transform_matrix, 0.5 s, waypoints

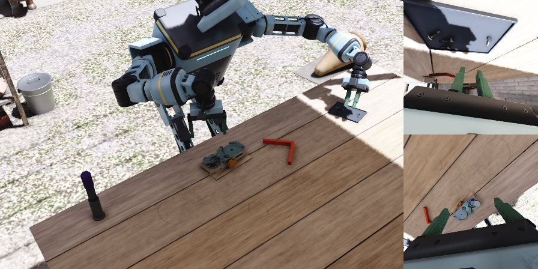R 556 -301 267, 0 0 -100, -51 -86 0, 104. L 592 422 68, 34 -67 -66, 94 29 19, 26. Base. Camera 1666 -995 1288, -67 40 -62, 57 82 -8
right matrix: 0.862 -0.507 -0.005 0.556 -0.507 -0.862 -0.001 -0.301 -0.004 0.003 -1.000 0.267; gripper: 0.104
left matrix: -0.068 0.939 0.338 0.592 0.685 0.291 -0.668 0.422 -0.725 0.186 -0.663 0.068; gripper: 0.026
base: 0.000 0.000 0.000

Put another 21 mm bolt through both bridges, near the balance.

right matrix: 0.862 -0.506 -0.003 0.556 -0.506 -0.862 0.007 -0.302 -0.006 -0.005 -1.000 0.268
left matrix: -0.313 0.875 0.370 0.607 0.565 0.484 -0.668 0.471 -0.763 -0.001 -0.646 0.048
